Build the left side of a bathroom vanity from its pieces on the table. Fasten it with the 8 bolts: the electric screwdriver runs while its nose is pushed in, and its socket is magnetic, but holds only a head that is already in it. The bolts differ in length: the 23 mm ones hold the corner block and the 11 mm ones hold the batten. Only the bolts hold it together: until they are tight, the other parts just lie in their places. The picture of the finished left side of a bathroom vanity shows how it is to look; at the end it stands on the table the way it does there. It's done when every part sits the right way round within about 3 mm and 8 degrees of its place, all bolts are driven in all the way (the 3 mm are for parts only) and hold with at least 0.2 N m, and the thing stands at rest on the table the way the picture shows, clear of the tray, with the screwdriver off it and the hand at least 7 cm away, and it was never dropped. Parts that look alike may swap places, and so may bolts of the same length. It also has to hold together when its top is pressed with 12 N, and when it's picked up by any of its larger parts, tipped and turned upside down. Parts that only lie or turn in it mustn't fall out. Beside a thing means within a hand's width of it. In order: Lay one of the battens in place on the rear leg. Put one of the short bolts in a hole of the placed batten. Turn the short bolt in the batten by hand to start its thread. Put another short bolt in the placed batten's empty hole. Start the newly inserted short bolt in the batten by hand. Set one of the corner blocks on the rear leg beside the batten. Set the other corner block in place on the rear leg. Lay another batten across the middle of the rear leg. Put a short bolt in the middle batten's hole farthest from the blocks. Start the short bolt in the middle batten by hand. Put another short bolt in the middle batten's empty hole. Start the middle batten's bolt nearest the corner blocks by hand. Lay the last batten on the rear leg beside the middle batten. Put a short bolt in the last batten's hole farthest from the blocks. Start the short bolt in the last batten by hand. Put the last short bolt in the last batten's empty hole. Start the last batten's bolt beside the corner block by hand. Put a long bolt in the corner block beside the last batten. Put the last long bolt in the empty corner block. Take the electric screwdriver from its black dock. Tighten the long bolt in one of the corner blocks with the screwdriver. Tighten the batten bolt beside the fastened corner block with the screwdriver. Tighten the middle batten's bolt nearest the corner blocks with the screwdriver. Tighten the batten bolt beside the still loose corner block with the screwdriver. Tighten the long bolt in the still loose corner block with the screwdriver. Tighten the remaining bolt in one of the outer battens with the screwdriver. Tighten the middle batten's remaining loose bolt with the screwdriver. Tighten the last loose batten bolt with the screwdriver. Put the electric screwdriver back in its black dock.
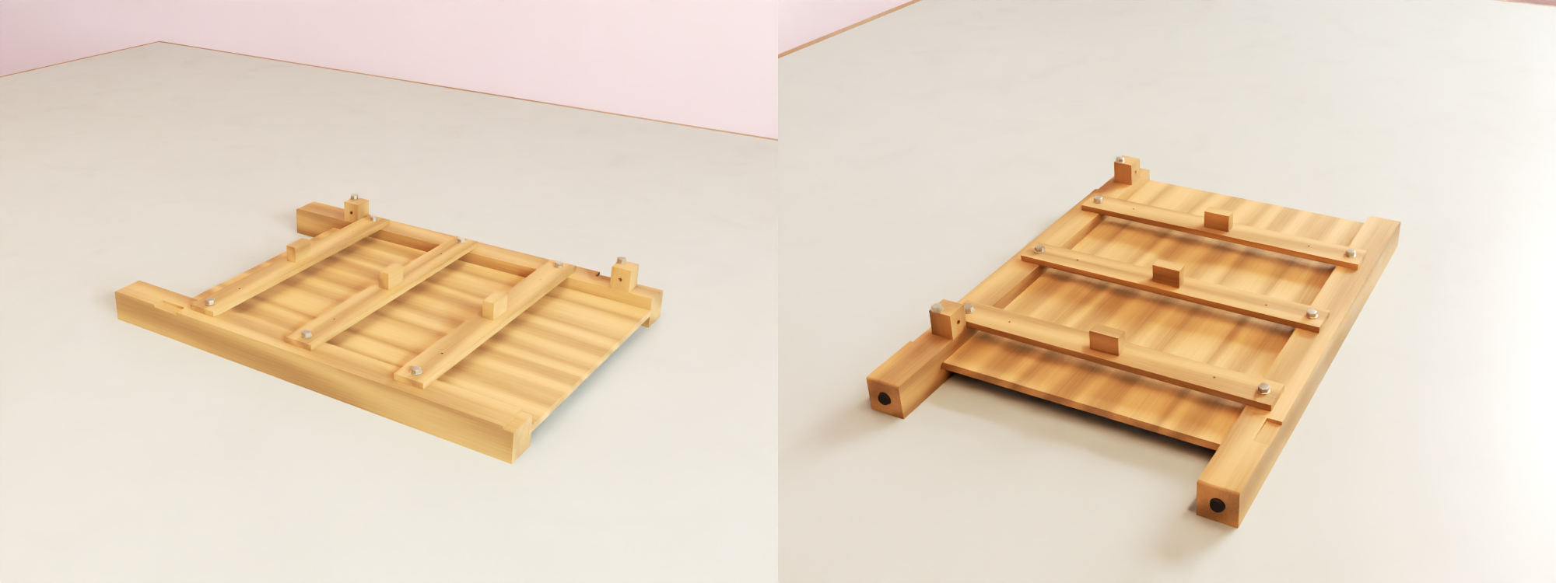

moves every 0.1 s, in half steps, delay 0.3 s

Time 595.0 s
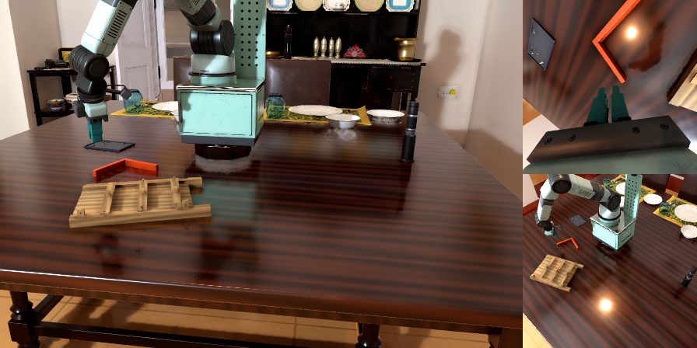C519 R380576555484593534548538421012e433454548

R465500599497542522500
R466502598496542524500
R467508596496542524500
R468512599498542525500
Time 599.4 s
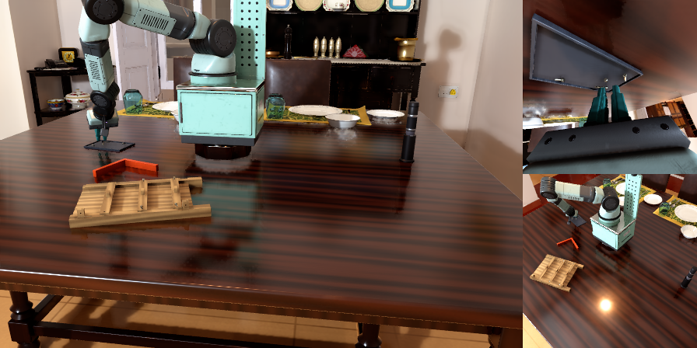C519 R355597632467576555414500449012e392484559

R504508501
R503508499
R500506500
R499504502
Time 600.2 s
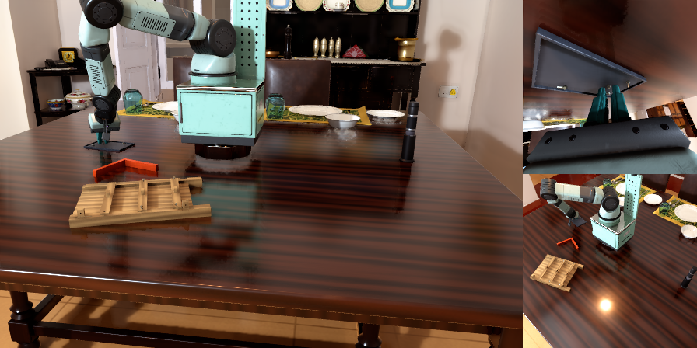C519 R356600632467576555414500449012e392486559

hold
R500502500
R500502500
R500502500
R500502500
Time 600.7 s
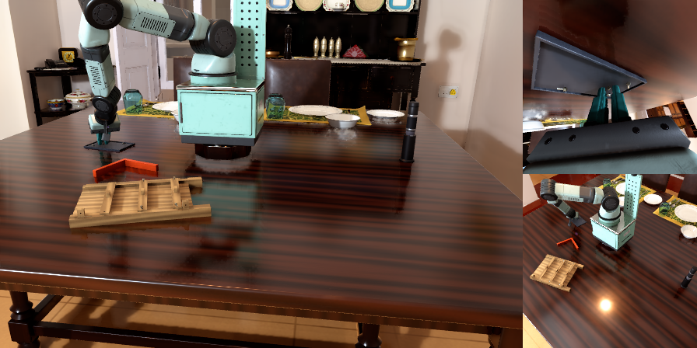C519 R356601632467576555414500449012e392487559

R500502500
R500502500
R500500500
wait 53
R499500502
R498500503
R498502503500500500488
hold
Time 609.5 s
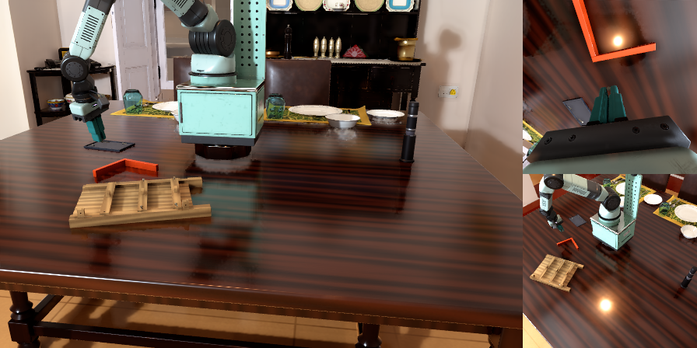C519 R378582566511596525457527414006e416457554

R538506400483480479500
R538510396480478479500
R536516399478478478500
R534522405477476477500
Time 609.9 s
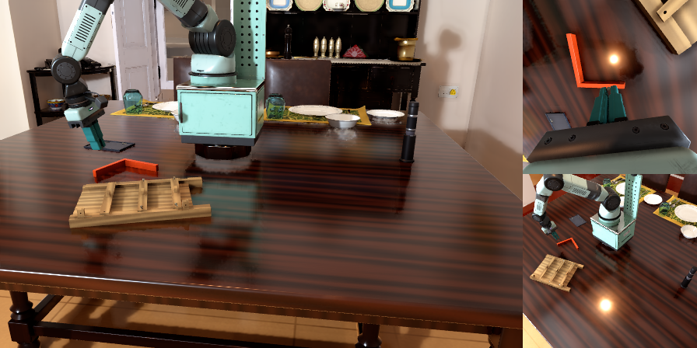C519 R386583545522596517473522406006e416460553

R534532417474476478500
R531538432475476481500
R524540456480482487500
R514538478490492493500
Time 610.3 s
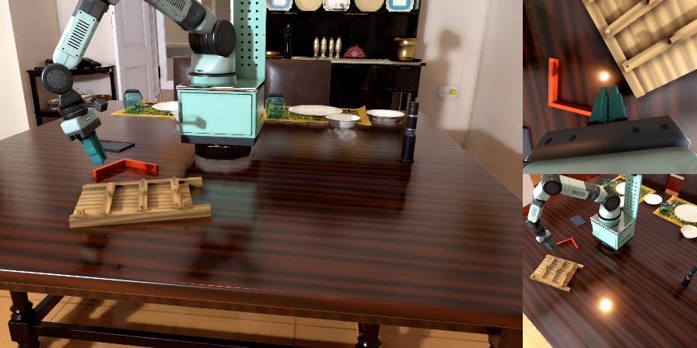C519 R394588524536593506493509401006e411468551

R507526493
R501510498
hold
hold
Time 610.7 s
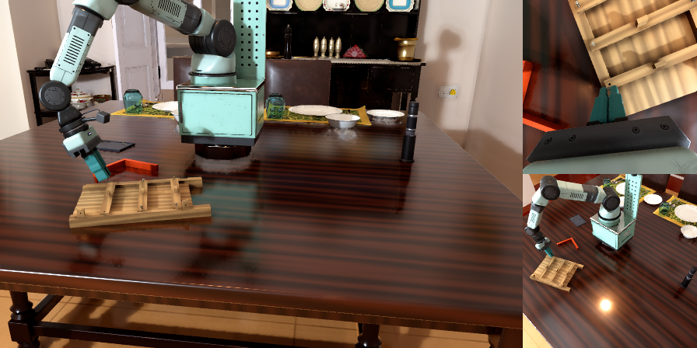C519 R398595518542591501502500400006e407475550

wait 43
R504500501
R510500499
R511500498
R510502499
hold
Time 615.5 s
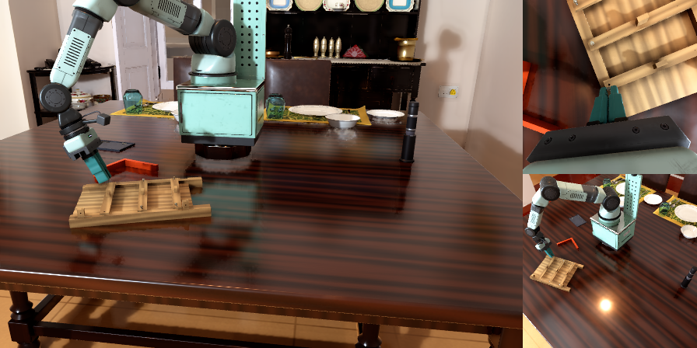C519 R398595518542591501502500400006e407475550

hold
hold
hold
hold
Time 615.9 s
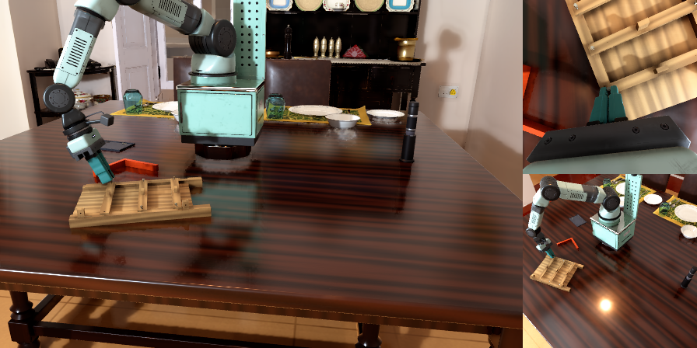C519 R400596518542591501502500400006e408475549

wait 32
R501500498
hold
hold
R500502500
R500504500
hold
R500502500
R500502500
R500502500
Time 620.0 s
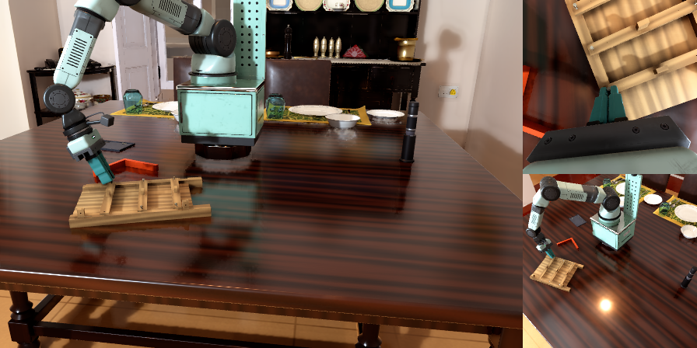C519 R400596518542591501502500400006e408475549

R500502500
R500502500
R500502500
R500502500
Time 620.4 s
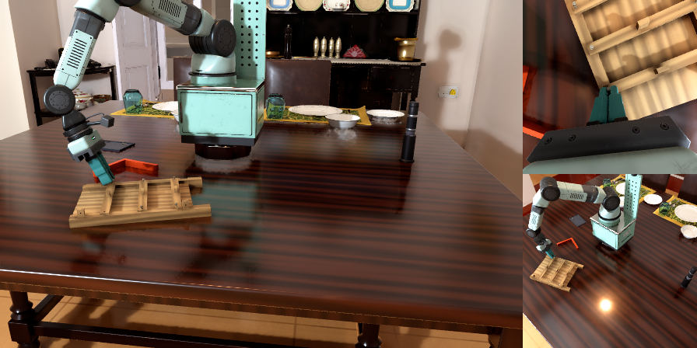C519 R400597518542591501502500400006e407475549

R500502500
R500500500
hold
hold
hold
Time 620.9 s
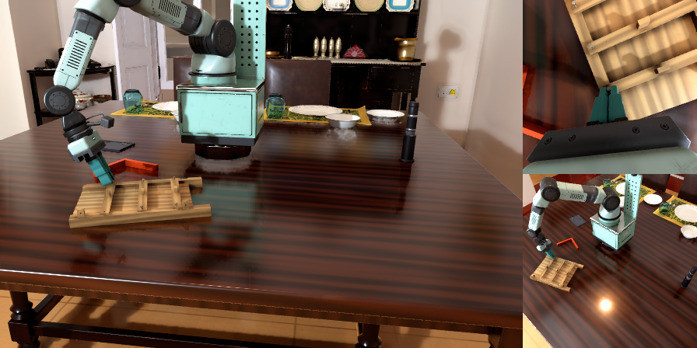C519 R400597518542591501502500400006e407476549

hold
hold
hold
hold
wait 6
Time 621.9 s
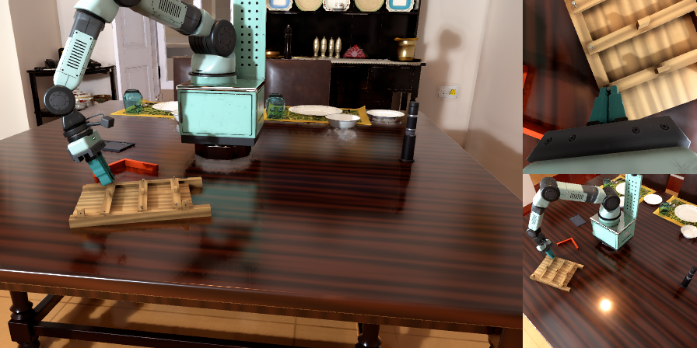C519 R400597518542591501502500400006e407476549

hold
hold
hold
hold
hold
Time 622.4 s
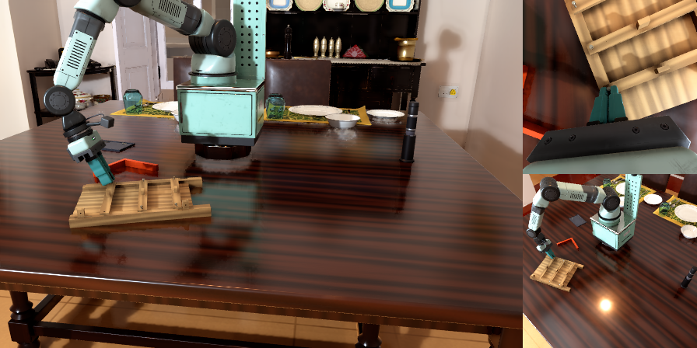C519 R400597518542591501502500400006e407476549

hold
hold
hold
hold
hold
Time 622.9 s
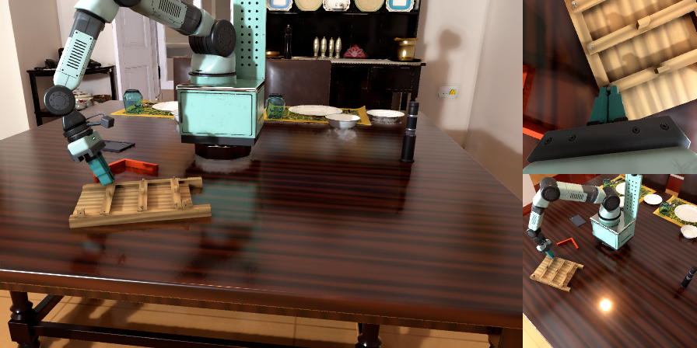C519 R400597518542591501502500400006e407476549

hold
hold
hold
hold
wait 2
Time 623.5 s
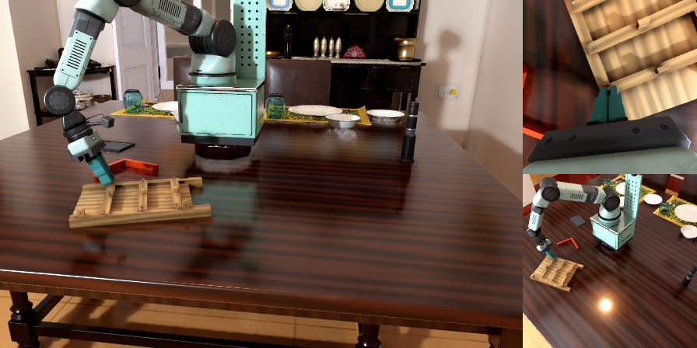C519 R400597518542591501502500400006e407476549

hold
hold
hold
hold
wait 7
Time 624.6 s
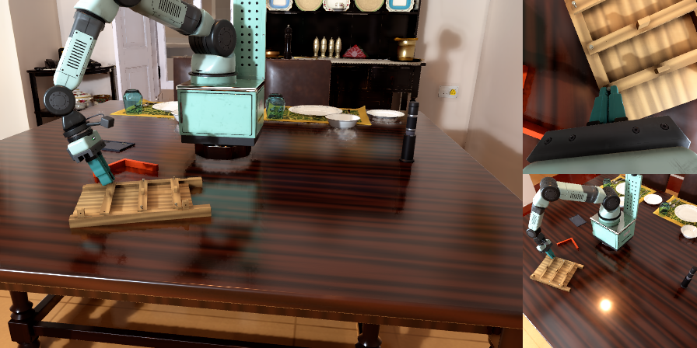C519 R400597518542591501502500400006e407476549

hold
hold
hold
hold
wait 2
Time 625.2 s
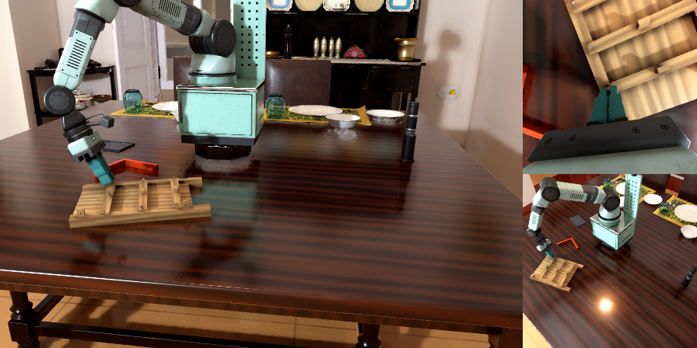C519 R400597518542591501502500400006e407476549

hold
hold
R500498500500500500514
R500498500500500500505
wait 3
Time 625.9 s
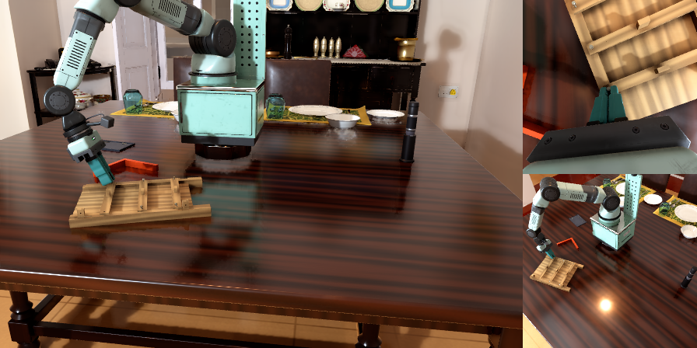C519 R400597518542591501502500400007e407475549

hold
hold
hold
hold
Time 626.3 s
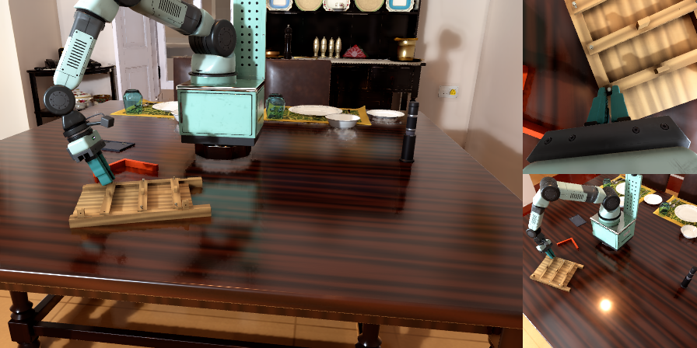C519 R400597518542591501502500400011e407475549

hold
hold
hold
hold
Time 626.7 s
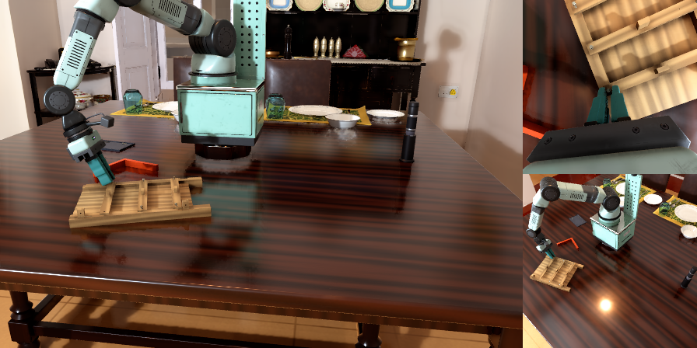C519 R400597518542591501502500400011e407475549

hold
hold
hold
hold
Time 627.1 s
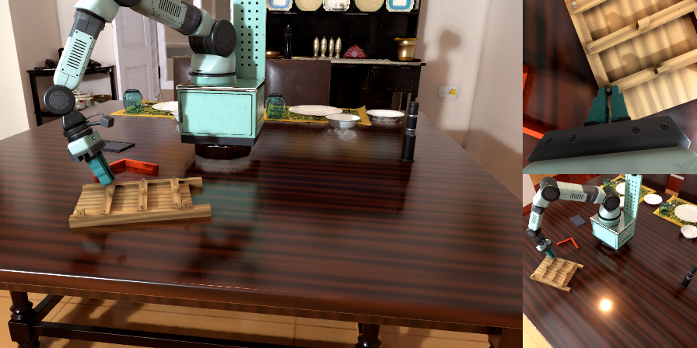C519 R400597518542591501502500400011e407475549

hold
hold
hold
hold
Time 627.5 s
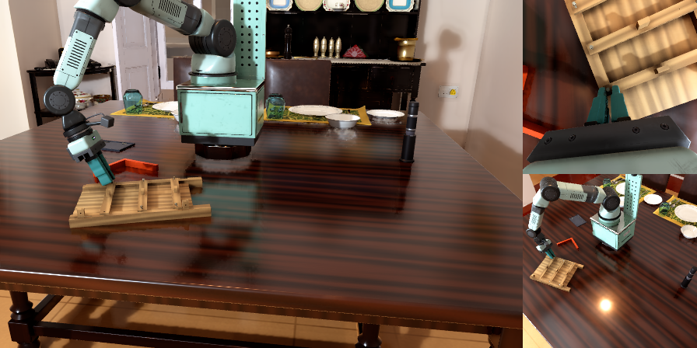C519 R400597518542591501502500400011e407475549

hold
hold
hold
hold
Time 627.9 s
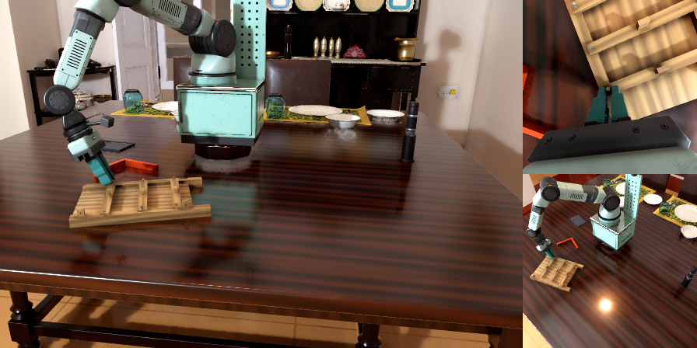C519 R400597518542591501502500400011e407475549

hold
hold
hold
hold
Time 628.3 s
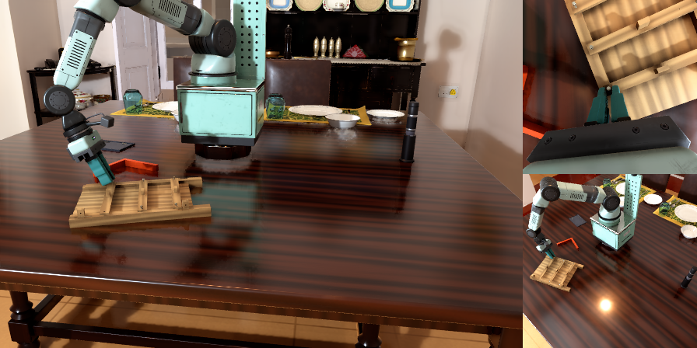C519 R400597518542591501502500400011e407475549

hold
hold
hold
hold
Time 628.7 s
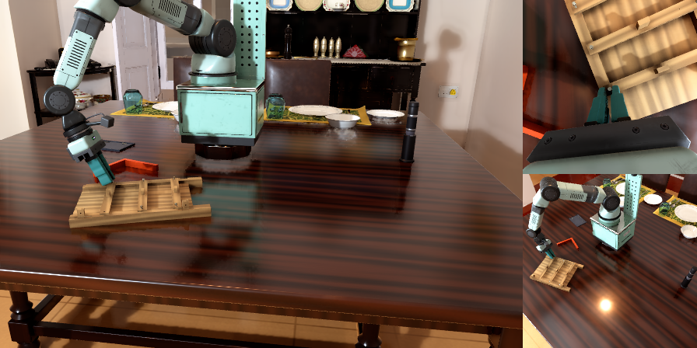C519 R400597518542591501502500400011e407475549

hold
hold
hold
hold
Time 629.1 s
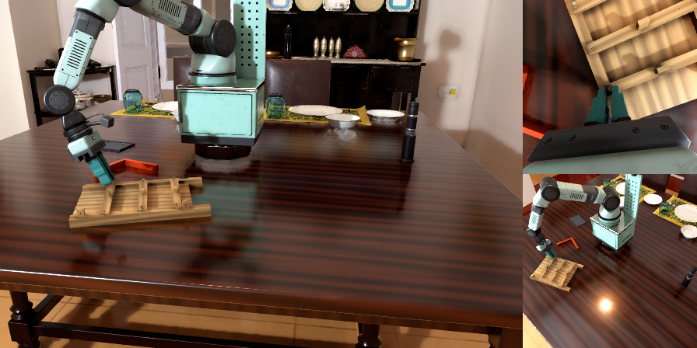C519 R400597518542591501502500400011e407475549

hold
hold
hold
hold
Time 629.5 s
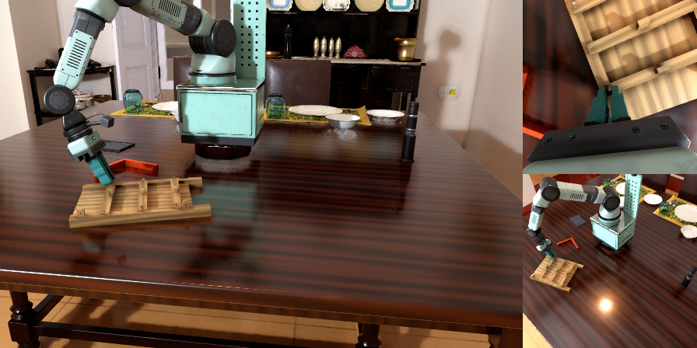C519 R400597518542591501502500400011e407475549

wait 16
R498494499501500503500
R494480498501500510500
R494472498499500519509
R499474497500500529500
R504482498501500534500
R508492498500500536500
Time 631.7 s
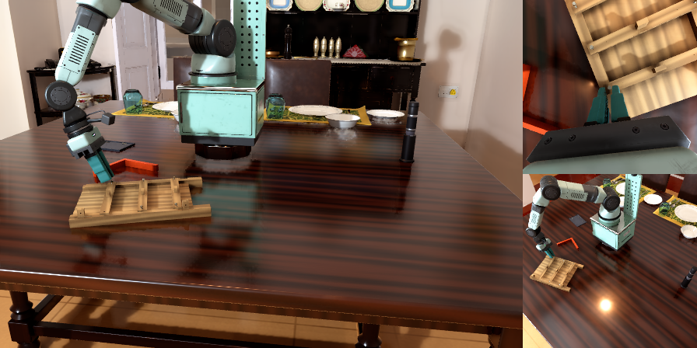C519 R399593518535594501502500400011e411471549

R509504501498500535500
R507516504499500531500
R505520503499482523500
R503514502498446513500
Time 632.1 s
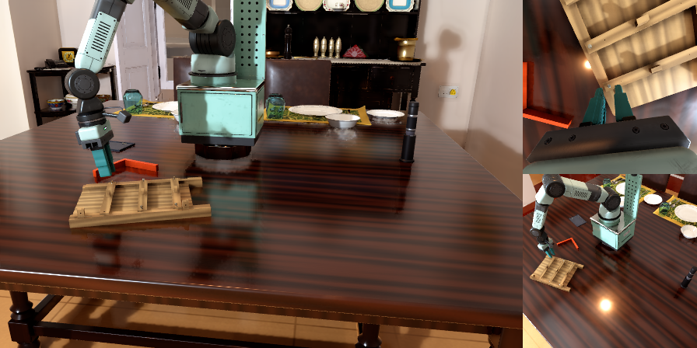C519 R401592517508600500502500400020e425463546

R502504501501418503500
R499500502500410500500
R500498500500408500500
R500500500500406500500
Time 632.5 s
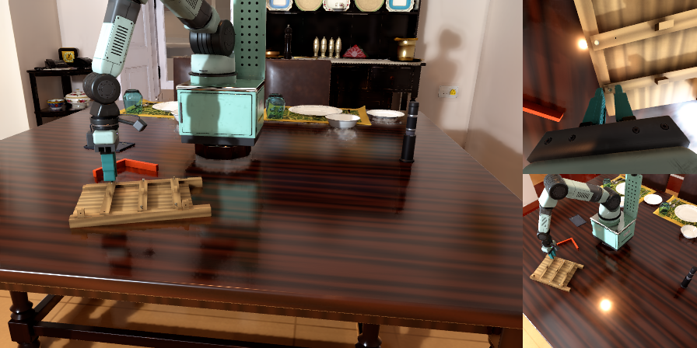C519 R401594518500600500536500407020e427463545

R501500498500408500500
R500500500500410500500
R500500500501408498500
R500500500501408498500
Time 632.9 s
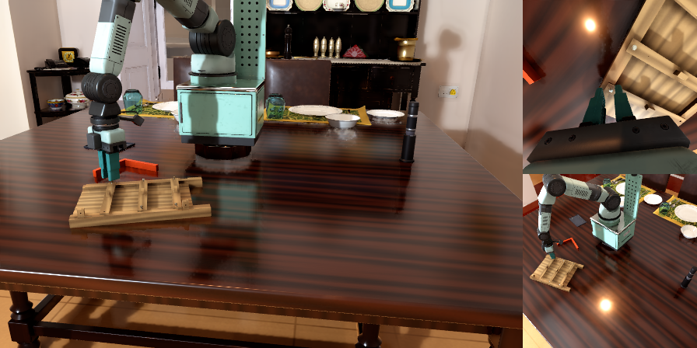C519 R401594518499600500587500451020e421462548

R500500500500414500500
R500500500500442500500
R500500500500478500500
hold
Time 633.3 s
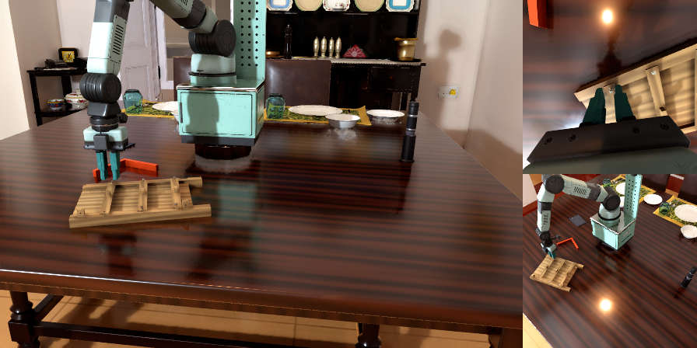C519 R401594518500600500599500516020e416462551

hold
hold
R500500500500500500500
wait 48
R500500500500524500500
R500500500500562500500
R500500500500588500500
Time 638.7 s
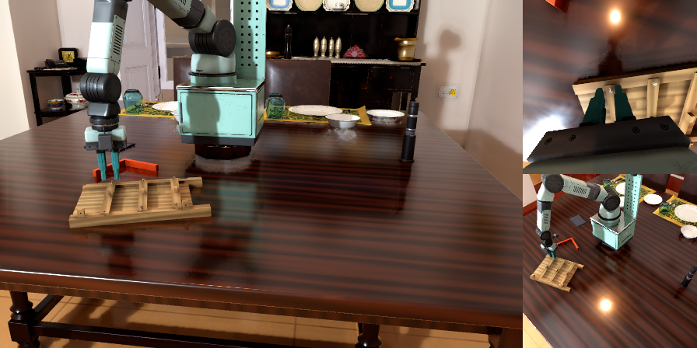C519 R401594518500600500597500526020e415462552

R500500500500592500500
R500500500500594500500
R500500500500594500500
R500500500500594500500
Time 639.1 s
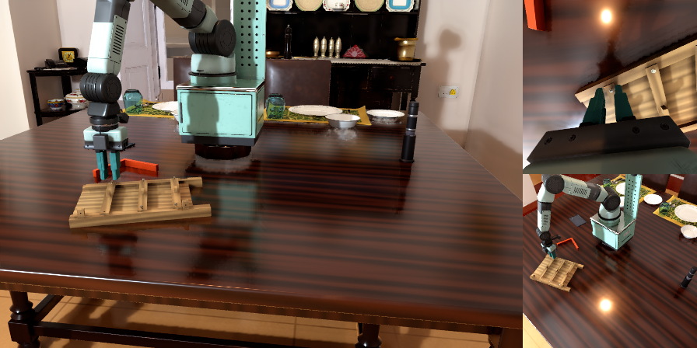C519 R401594518500600500598500479020e419462549

R502504501500568500500
R502508501500528500500
R499510502
R499510502
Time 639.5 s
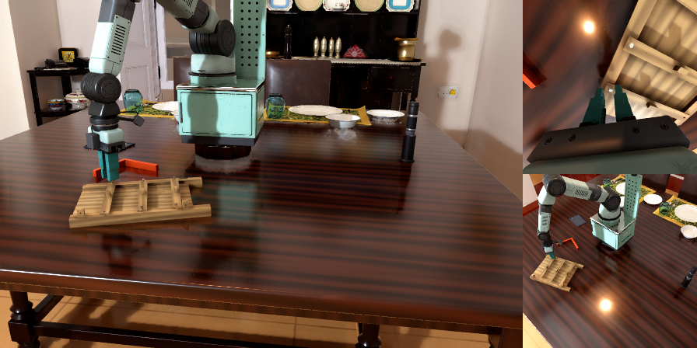C519 R401594518500600500563500422020e424462546

R502510501
R502508501499498497486
hold
R500500500500500500500
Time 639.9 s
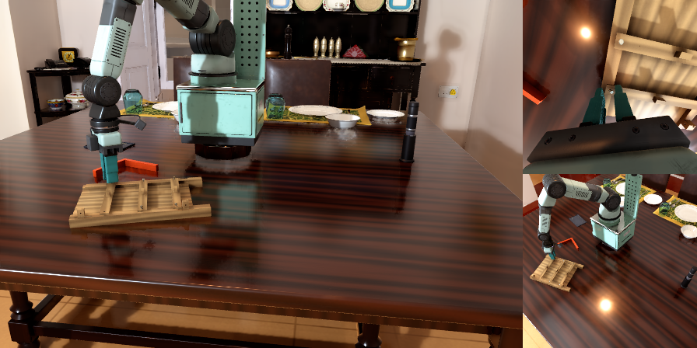C519 R401596518500600500558500418020e424464545

R500500500
hold
hold
R500500500500500500497
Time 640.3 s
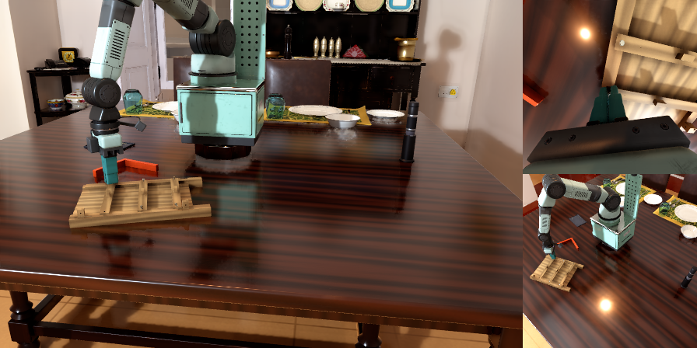C519 R402597518501600499558499419006e423464546

hold
hold
hold
hold
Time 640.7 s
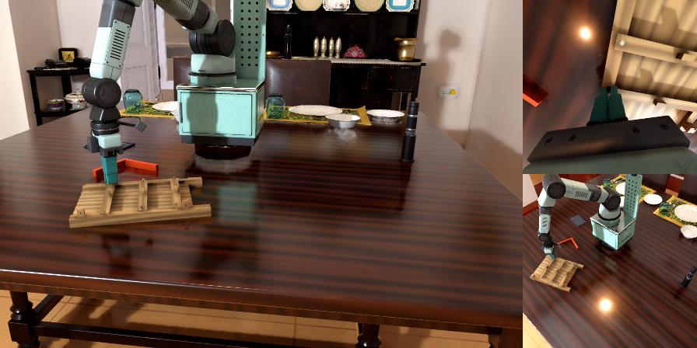C519 R402597518501600500558499419006e423464546

hold
hold
hold
hold
hold
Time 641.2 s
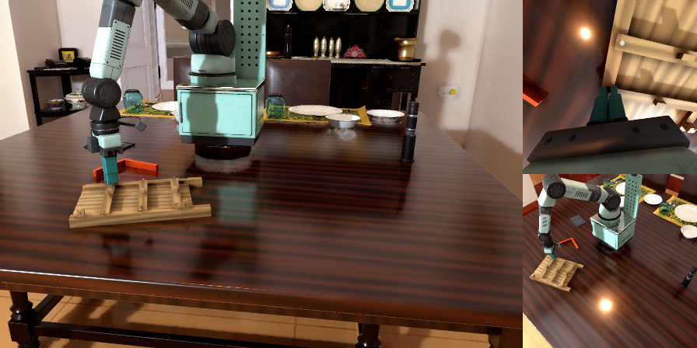C519 R402597518501600500558499419006e423464546

hold
hold
hold
hold
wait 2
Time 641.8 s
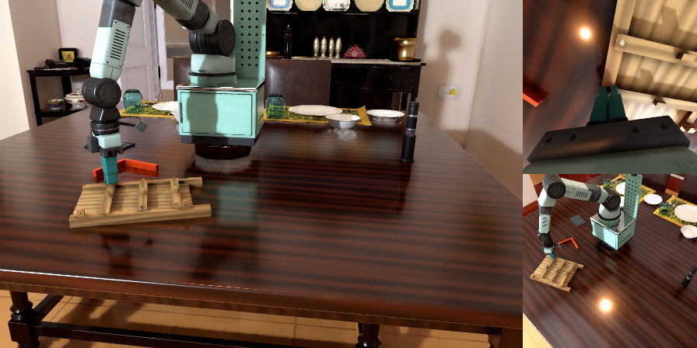C519 R402597518501600500558499419006e423464546

hold
hold
hold
hold
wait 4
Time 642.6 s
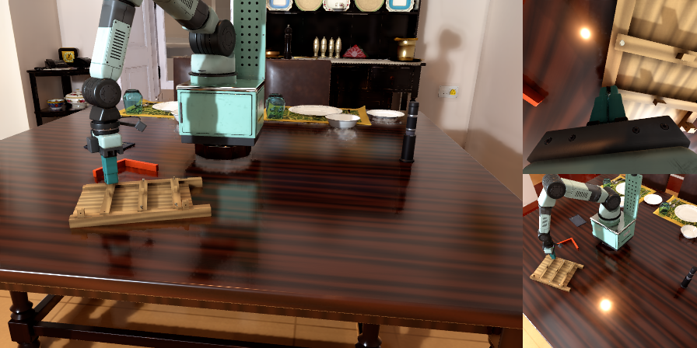C519 R402597518501600500558499419006e423464545

hold
hold
hold
hold
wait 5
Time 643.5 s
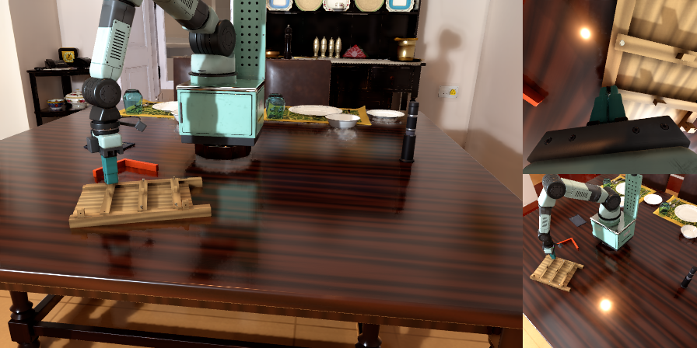C519 R402597518501600500558499419006e423464545

hold
hold
hold
hold
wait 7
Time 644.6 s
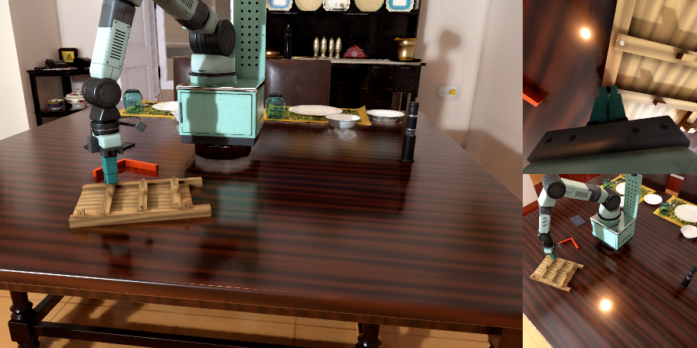C519 R402597518501600500558499419006e423464546

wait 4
R500502500
R500502500501498503500
R500504500499470504500
R500502500499432502500
R497502501500410500500
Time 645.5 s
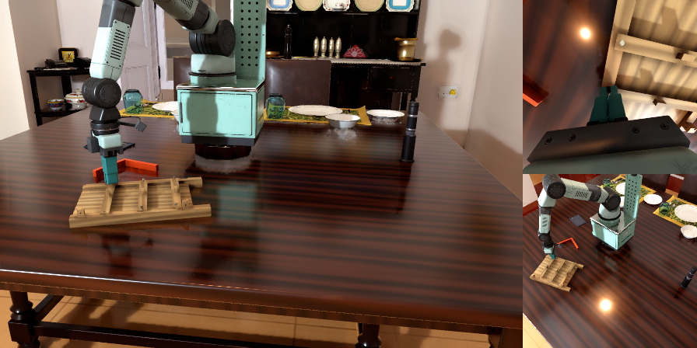C519 R402597518501600500558499419006e424464545

R497502501500406500500
R498502499502406501500
R500502500502406501500
R500500500500408500500
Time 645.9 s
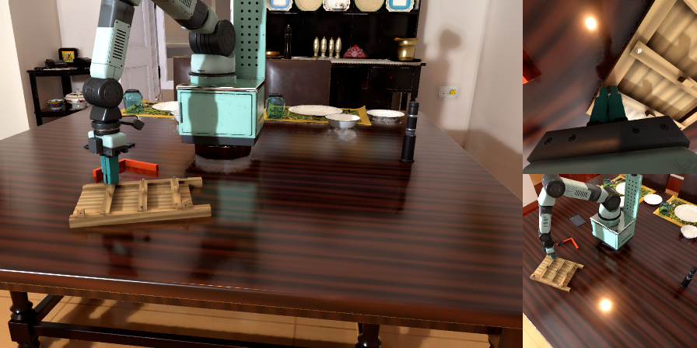C519 R401597518500600499594500465006e419464548

R500502500500406500500
R501502498500406500500
R501502498500408500500
R500502500500406500500
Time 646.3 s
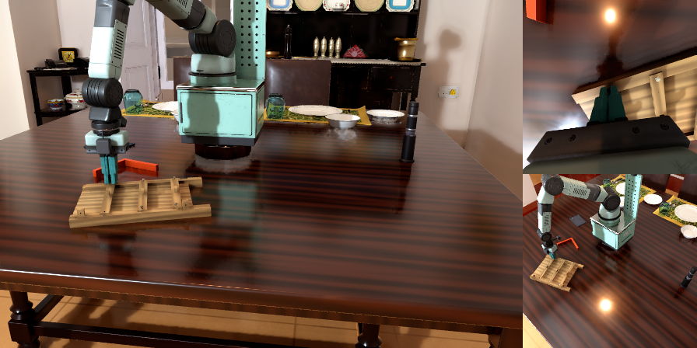C519 R401597518499600500597501525006e414464551

R500500500500406500500
R500500500500406500500
R500502500500408500500
R500502500500408500500
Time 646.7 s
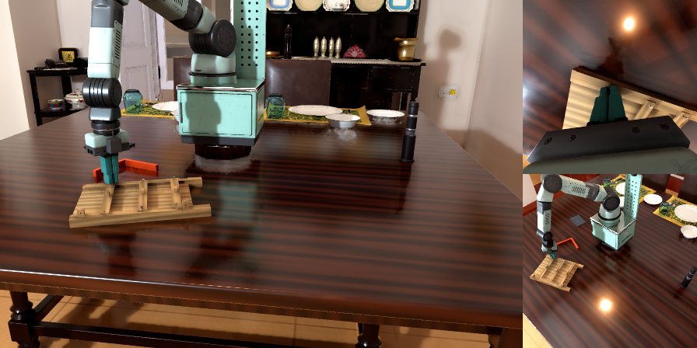C519 R401597518499600500558501581006e408465555

R500502500500410500500
R500502500500408500500
R500502500500408500500
R500502500500406500500
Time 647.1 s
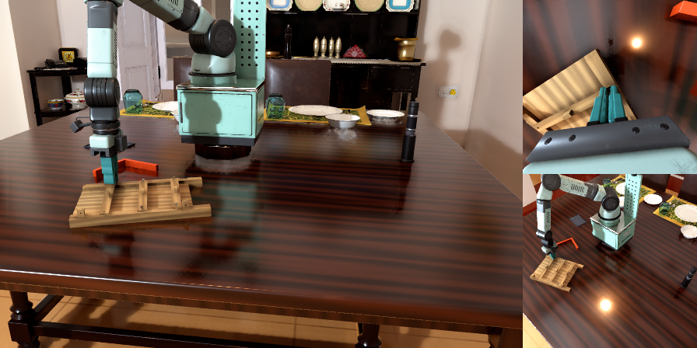C519 R401597518499600500492500600006e402467559

R500502500500410500500
R500502500500408500500
R502500501500408500500
R502502501500412500500
